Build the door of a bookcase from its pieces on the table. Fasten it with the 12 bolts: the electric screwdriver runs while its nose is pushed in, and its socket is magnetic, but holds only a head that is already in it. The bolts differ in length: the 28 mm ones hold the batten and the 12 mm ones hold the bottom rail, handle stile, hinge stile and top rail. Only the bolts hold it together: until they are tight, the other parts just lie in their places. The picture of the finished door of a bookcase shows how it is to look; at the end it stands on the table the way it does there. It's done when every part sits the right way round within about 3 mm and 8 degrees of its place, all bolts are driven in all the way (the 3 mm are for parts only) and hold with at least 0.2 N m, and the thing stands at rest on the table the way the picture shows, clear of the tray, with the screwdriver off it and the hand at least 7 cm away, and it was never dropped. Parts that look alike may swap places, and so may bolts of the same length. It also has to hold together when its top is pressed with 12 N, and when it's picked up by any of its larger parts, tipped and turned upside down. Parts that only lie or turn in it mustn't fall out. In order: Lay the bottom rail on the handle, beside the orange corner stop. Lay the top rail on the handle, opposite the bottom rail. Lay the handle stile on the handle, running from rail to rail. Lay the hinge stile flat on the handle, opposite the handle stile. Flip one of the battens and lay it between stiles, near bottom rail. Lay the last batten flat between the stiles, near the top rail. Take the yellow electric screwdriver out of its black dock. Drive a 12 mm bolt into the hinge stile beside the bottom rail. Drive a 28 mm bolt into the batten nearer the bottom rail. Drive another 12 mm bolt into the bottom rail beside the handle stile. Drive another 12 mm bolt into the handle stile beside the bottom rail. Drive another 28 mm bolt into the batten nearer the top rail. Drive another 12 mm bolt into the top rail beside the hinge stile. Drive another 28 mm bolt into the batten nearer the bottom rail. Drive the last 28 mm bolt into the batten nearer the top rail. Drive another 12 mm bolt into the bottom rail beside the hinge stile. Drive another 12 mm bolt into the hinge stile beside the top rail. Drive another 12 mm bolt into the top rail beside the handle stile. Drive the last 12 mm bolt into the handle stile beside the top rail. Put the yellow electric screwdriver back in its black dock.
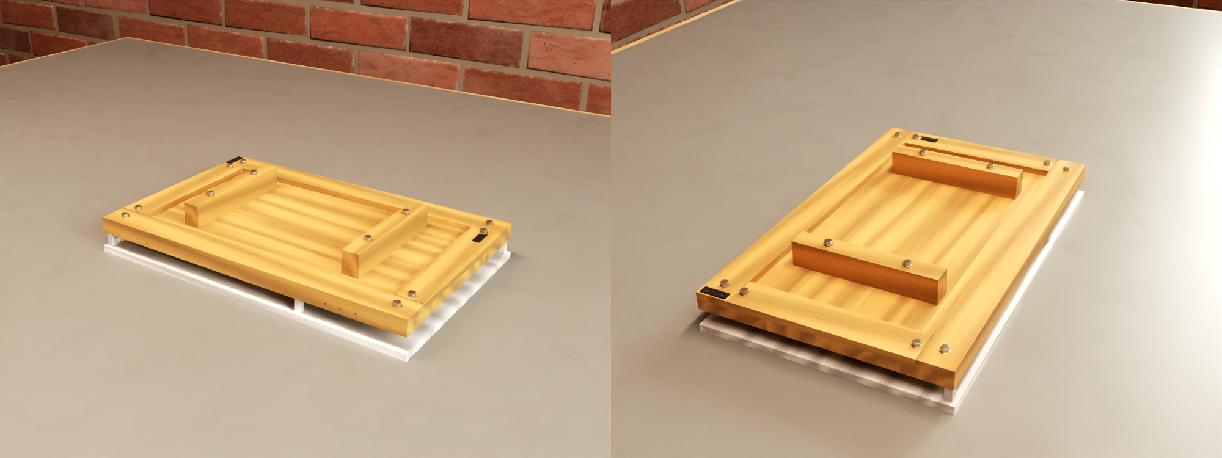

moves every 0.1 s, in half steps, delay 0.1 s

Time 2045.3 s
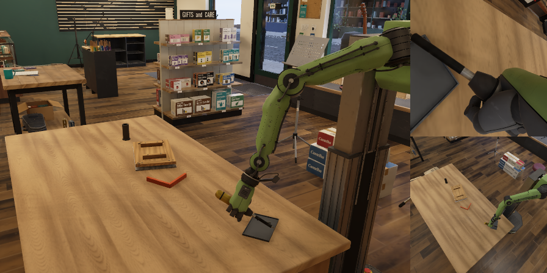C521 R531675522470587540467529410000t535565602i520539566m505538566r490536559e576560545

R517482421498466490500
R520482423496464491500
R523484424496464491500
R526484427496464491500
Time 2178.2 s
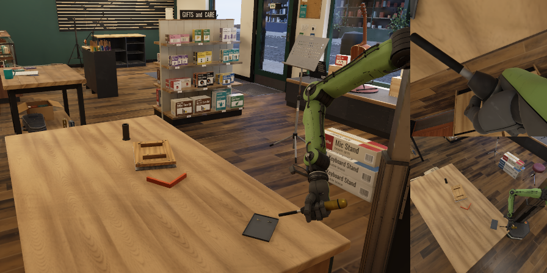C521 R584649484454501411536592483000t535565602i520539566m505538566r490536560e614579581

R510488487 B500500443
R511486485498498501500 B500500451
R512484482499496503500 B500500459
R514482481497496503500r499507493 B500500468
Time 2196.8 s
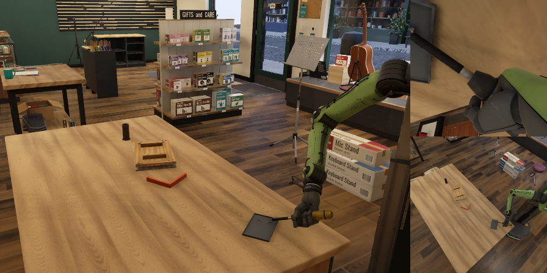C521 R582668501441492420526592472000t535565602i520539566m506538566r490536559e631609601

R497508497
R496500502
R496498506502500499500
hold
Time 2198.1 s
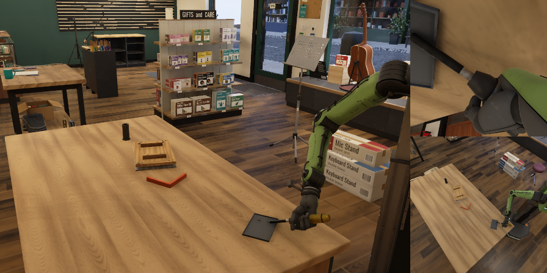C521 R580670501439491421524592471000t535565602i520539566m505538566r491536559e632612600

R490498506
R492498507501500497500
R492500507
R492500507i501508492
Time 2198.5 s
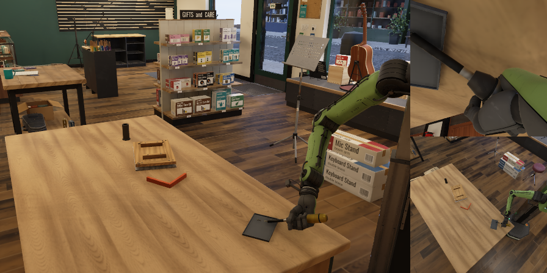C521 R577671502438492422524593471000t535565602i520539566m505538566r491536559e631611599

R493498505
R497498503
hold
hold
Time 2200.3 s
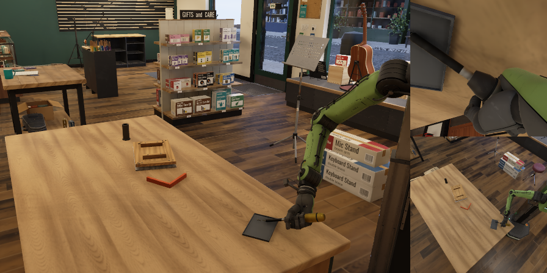C521 R576671503438492422524593472000t535565602i520539566m505538566r490536560e629610599

hold
Rm499508494
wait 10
Rm500508495
hold
hold
hold
hold
hold
hold
hold
Rm501508494
hold
hold
Rr499507493
Rm500508494
hold
hold
Rm499508495
hold
hold
hold
hold
Rr500508494
hold
hold
hold
hold
R502496499501500497500m500508494
R504494498
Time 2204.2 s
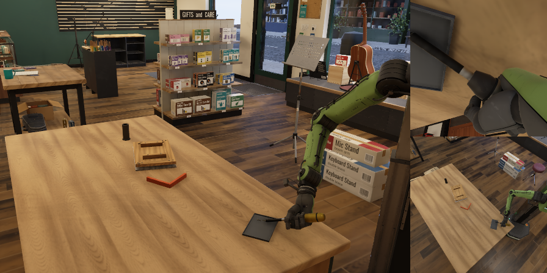C521 R576671503438492422524593472000t535565602i520539566m505538566r491536559e630610599

R504492498
R506490498501498497500
R506488498r499508494
R504484498503498497500
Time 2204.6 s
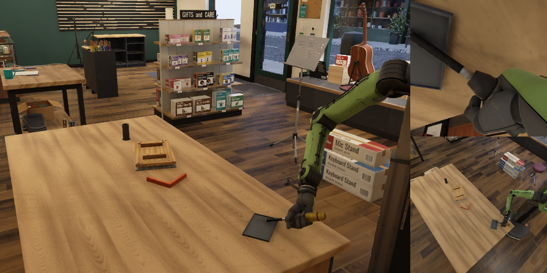C521 R577670503438493422525593472000t535565602i520539566m505538566r491536559e629609600

R504478498507498495500
R504480498
R502490499503498497500
hold
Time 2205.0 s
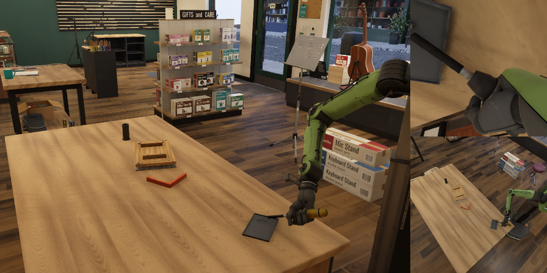C521 R577666502439496421528593475000t535565602i520539566m505538566r490536559e625605601

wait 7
Ri500508491
hold
hold
hold
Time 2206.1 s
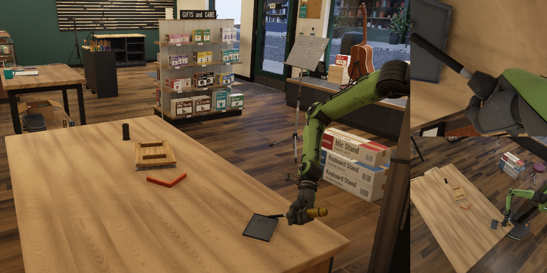C521 R577666502440497420528593475000t535565602i520539566m506538566r490536559e624605601

hold
Ri501508491
hold
Rm501508495
hold
hold
hold
hold
Rm499508494
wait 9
Rr499508495
hold
hold
hold
R503500503502500499500
R510506509504502500500r499508494
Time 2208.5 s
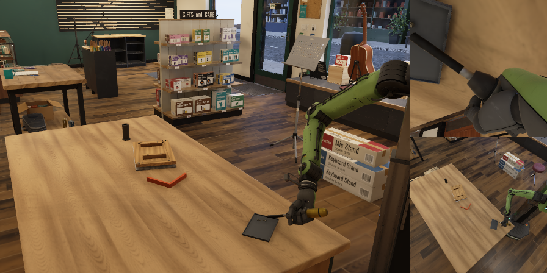C521 R577666502440497420528593475000t535565602i520539566m505538566r490536560e624605601

R514512514506502500500i501508492
R518514517508504499500
R515512515
R508506510504502498500
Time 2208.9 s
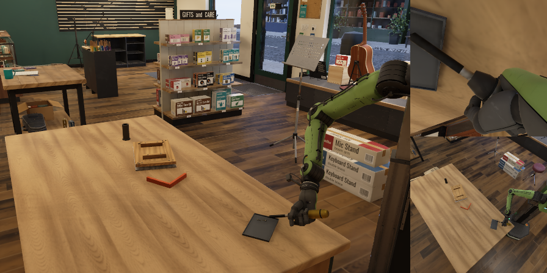C521 R580669504438500421528593478000t535565602i520539566m505538566r490536560e627606602

hold
R501498502502500499500
hold
hold
hold
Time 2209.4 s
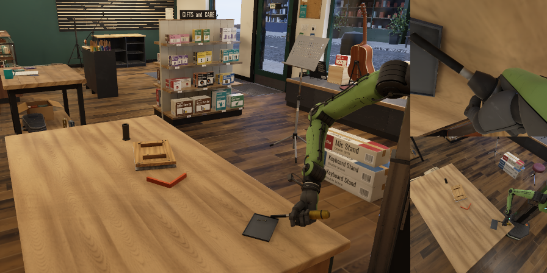C521 R580670505438501421528594479000t535565602i520539566m505538566r490536560e628606603

Ri501508491m501508495r500508494
hold
hold
Rm500508494
hold
hold
Rr499507493
Rm499508494
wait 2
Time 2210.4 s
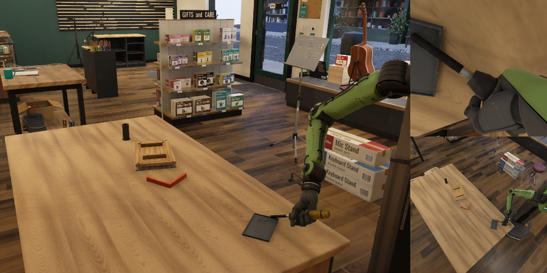C521 R580670505438501421528594479000t535565602i520539566m505538566r490536559e628606603

hold
Rr499508494
hold
hold
hold
hold
hold
hold
hold
hold
hold
hold
hold
Rm500508495
Rr500508495
hold
hold
hold
hold
hold
hold
Rm500508494
hold
Rr499508494
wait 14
Rr499507493
R501488502504500498500
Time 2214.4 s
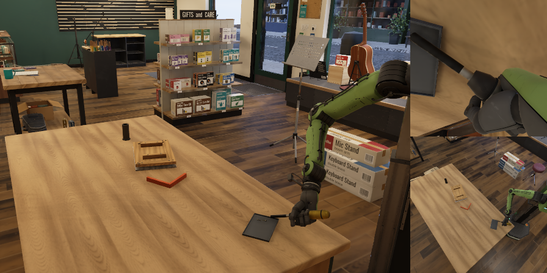C521 R580670505438501421528594479000t535565602i520539566m506538566r490536560e628606603

R501474502507496495500
R494462496503492490500
R482458488492488486500i500508492
R472460484484486483500r499508494
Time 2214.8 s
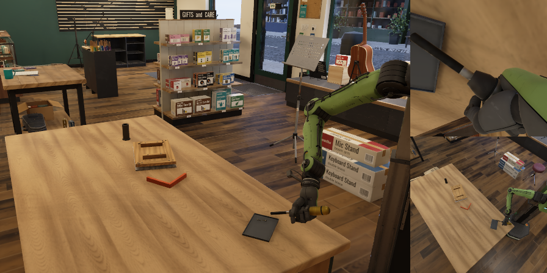C521 R580666505440505420531593482000t535565602i520539566m506538566r490536559e621599603

R463462485481484480500
R459464491480482478500
R459468500481482475500
R460470508484484472500
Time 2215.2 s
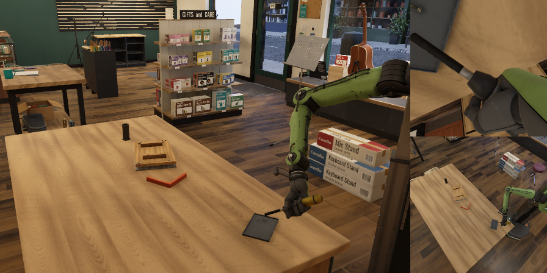C521 R573658502450501413547585475000t535565602i520539566m505538566r490536559e608588600

R461472516487488469500
R463472522491490467500
R464474528491494467500
R464476534491498467500
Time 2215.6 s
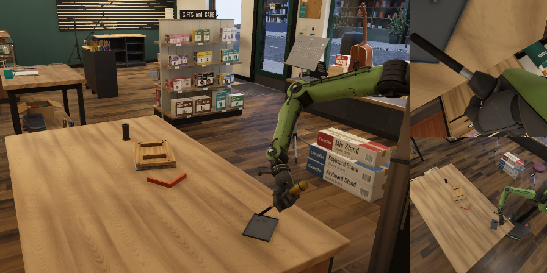C521 R565653505459503409566569472000t535565602i520539566m505538566r490536559e600581596

R464478539490502465500i501508491
R466482538488504466500
R466486538487508469500
R465492536486514471500
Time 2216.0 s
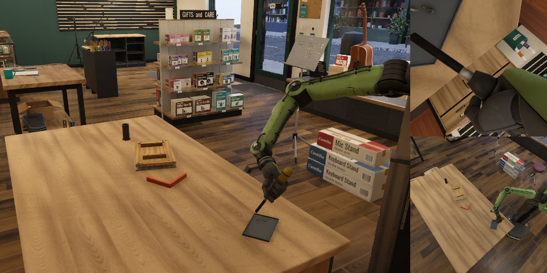C521 R558649512460506408581549468000t535565602i520539566m505538566r490536559e599580594

R465494532484518472500
R468500528485520474500
R469504526484520476500
R474510521484520476500
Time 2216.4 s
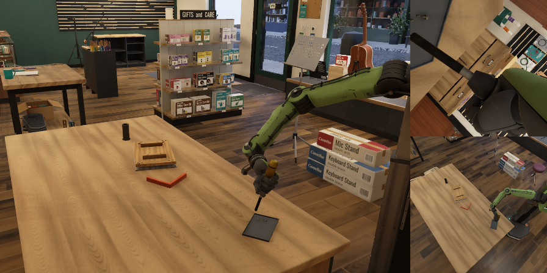C521 R550648519452505413585527455000t535565602i520539566m505538566r490536559e602588594

R476518516485520478500r500508495
R481518512489516483500
R489518509492512486500i501508492
R494512507494508492500
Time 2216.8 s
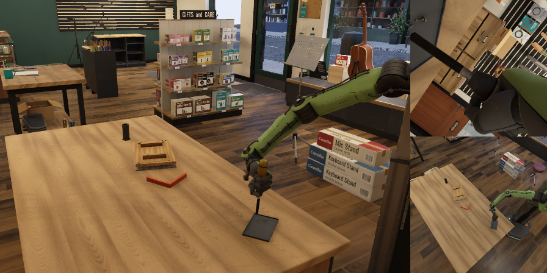C521 R545651524441504419581509442000t535565602i520539566m506538566r491536560e606597591

hold
R500502500499502498500
Rr499508494
R500500500502500499500
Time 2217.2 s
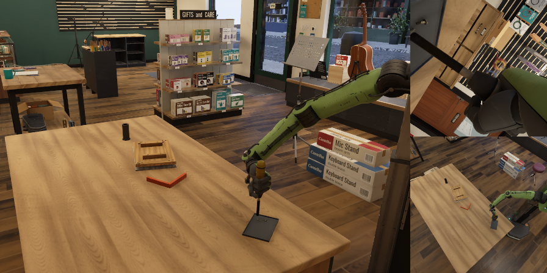C521 R544652525438504421579504438000t535565602i520539566m506538566r491536560e607600590

hold
hold
hold
hold
hold
hold
hold
hold
Ri501508491
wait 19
Rm499508494
hold
hold
hold
Rm500508494
hold
hold
hold
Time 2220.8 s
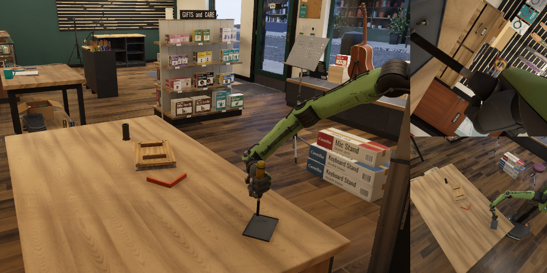C521 R544652525438504422579504438000t535565602i520539566m505538566r490536560e607600590

hold
hold
Rm500508494
hold
hold
hold
hold
hold
hold
Ri500508491
hold
Rr499507493
hold
hold
Rr499508494
Ri501508492m500508495
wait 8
Rr500508495
hold
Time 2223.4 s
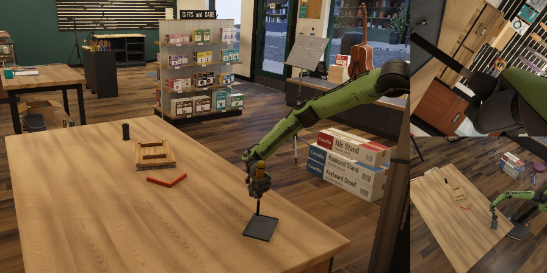C521 R544652525438504422579504438000t535565602i520539566m505538566r490536559e607600590

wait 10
Ri501508492
hold
Rr499508494
hold
hold
hold
Ri501508491
hold
hold
hold
hold
hold
hold
Rm500508494
hold
hold
hold
hold
R500506500500504500500
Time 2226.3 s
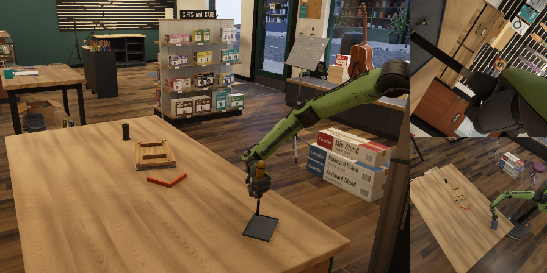C521 R544652525438504422579504438000t535565602i520539566m506538566r490536560e607600590

R498514501500506500500
R498518501500508500500
R498514501502506499500
R499508498501504497500
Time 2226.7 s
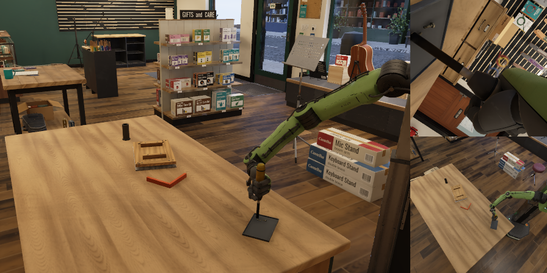C521 R543655525435503424576504435000t535565602i520539566m506538566r490536560e608602589

R500502494
R501500493
R501500493
R501496497
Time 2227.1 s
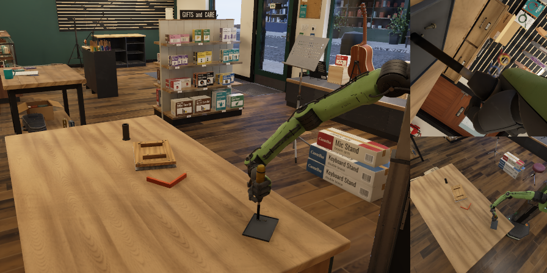C521 R543656524434504425575503434000t535565602i520539566m506538566r490536560e609603589

R500492500500496500500
R503482503500492500500
R506478504501488497500
R511480511500488496500
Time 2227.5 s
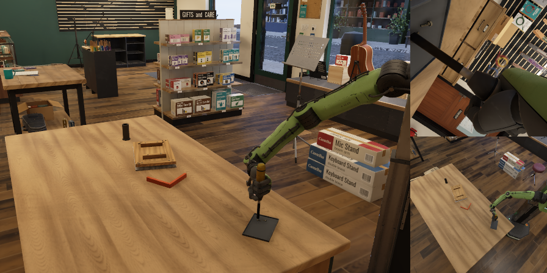C521 R544654524437504423577503437000t535565602i520539566m506538566r490536560e608602589

R515488515502490495500
R512494513502492495500
hold
R500498500500500500500
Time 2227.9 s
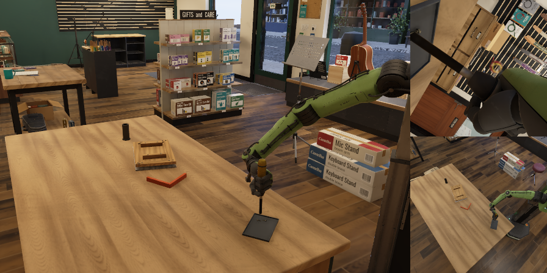C521 R546652526442506419581501442000t535565602i520539566m506538566r490536560e607599591

R500500500
hold
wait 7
Rr499507493
hold
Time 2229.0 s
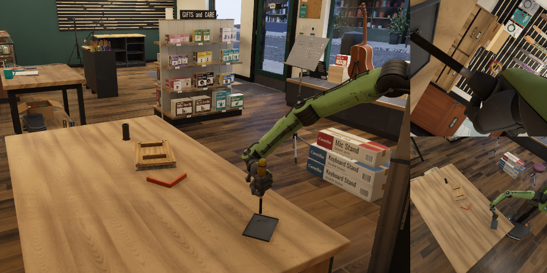C521 R546652526442505419581501442000t535565602i520539566m506538566r490536560e607599591

hold
hold
Rr499508494
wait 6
Rr499508495
R496494500504500498500i500508492
R490490502507498497500
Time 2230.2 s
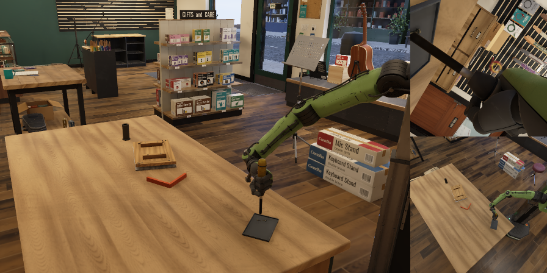C521 R546652526442505419581501442000t535565602i520539566m506538566r490536559e607599591

R488488503509498496500
R489490505507498497500
Rr500508494
R498496501
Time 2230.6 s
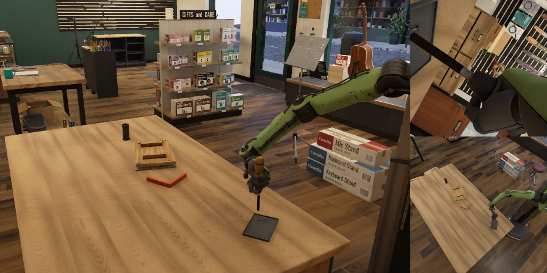C521 R544650527443510419582503442000t535565602i520539566m506538566r490536560e605595591

hold
hold
R500498500502500499500i501508491
hold
hold
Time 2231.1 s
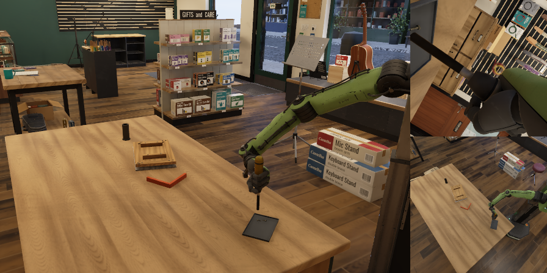C521 R544650527443511419582503443000t535565602i520539566m506538566r491536560e605595591

hold
hold
Rm499508495
hold
hold
hold
Rm500508494
hold
hold
hold
Rr499508494
hold
hold
Ri501508491
Rm500508494
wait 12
Rm501508494
hold
hold
hold
hold
Rm499508495
hold
hold
hold
hold
Rm500508494
hold
hold
hold
hold
hold
hold
hold
hold
hold
Ri501508492
hold
hold
hold
R501498497
R502486495502494504500
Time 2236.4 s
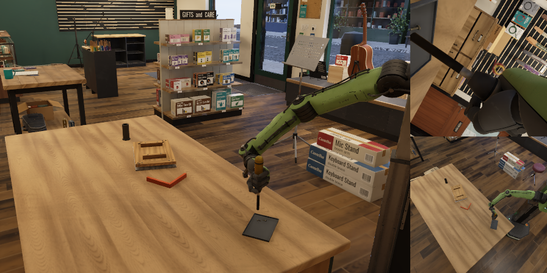C521 R544650527443511419582503443000t535565602i520539566m505538566r490536560e605595591

R503472490504488509500
R505462485506480515500
R509456481509476518500
R516456476509474518500
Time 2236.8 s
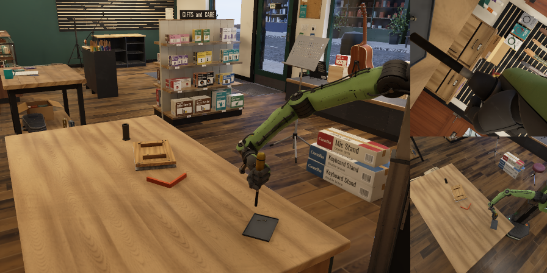C521 R545644525451508413587511452000t535565602i520539566m505538566r490536560e602591592

R522460474510472520500
R527470472509472522500
R528478469508474525500
R530488464506476526500
